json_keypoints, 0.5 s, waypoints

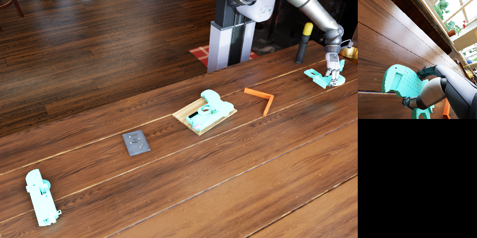R 590 -13 76, 0 0 -100, 80 -60 0, 53, tips 12 8 104, 20 73 106, 6 74 105, -9 36 47. Base. Camera 1257 -1188 884, -64 38 -67, 51 86 1
{"arm": {"points": [590.6, -12.5, 196.2, 560.9, 9.1, 76.3, 619.2, -34.2, 76.1], "thumb": [12.4, 8.1, 104.4], "index": [20.1, 72.9, 105.7], "middle": [5.9, 73.8, 105.2], "ring": [-8.5, 35.9, 47.1]}, "base": [0.0, 0.0, 0.000]}

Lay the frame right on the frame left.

{"arm": {"points": [590.4, -11.9, 206.0, 566.4, 5.3, 86.2, 612.9, -29.3, 85.9], "thumb": [12.8, 27.4, 101.7], "index": [19.6, 64.2, 105.6], "middle": [4.6, 62.4, 104.1], "ring": [-8.5, 35.1, 47.3]}, "base": [-0.5, -0.5, 0.000]}
